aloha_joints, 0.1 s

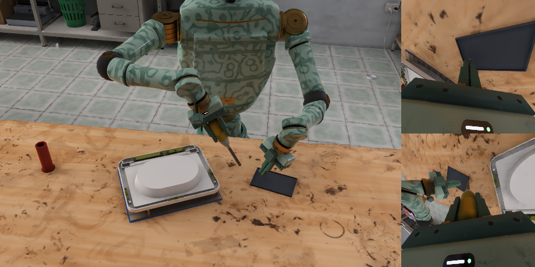R joints 93 38 -84 103 116 -77 79, 510 -65 211, 9 49 -87, 11 -87 -48, 33. L joints 49 17 -39 84 99 -121 29, 508 91 47, -11 -35 -93, 79 54 -30, 2. Torso joints 284. Base. Camera 1461 -178 937, -80 4 -60, 5 100 0
[0.857, 0.303, -0.680, 1.473, 1.731, -2.115, 0.499, 0.02, 1.629, 0.672, -1.462, 1.801, 2.025, -1.336, 1.379, 0.30, 0.284, 0.000, 0.000, 0.000]

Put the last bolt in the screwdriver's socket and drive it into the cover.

[0.859, 0.304, -0.677, 1.450, 1.741, -2.063, 0.697, 0.00, 1.629, 0.673, -1.461, 1.802, 2.026, -1.337, 1.379, 0.00, 0.284, 0.000, 0.000, 0.000]
